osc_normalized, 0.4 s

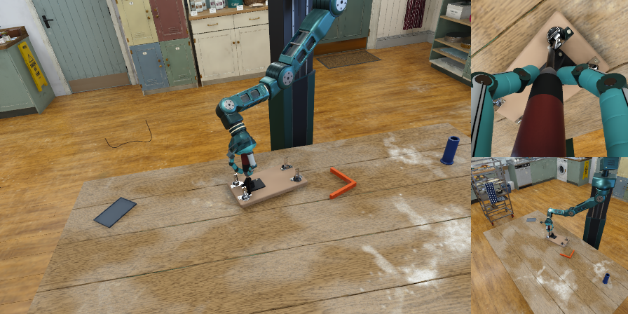R 132 -533 147, 6 0 -100, -99 10 -6, 23, tips 0 -21 152, 16 9 150, -18 10 151. Base. Camera 897 -1123 870, -67 48 -56, 64 76 -11

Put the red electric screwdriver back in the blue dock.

[0.003, -0.005, 0.051, 0.000, 0.000, 0.000, 0.89, 0.000, 0.000, 0.000, 0.000, 0.000, 0.000, 0.000, 0.000, 0.000, 0.000, 0.000, 0.000]
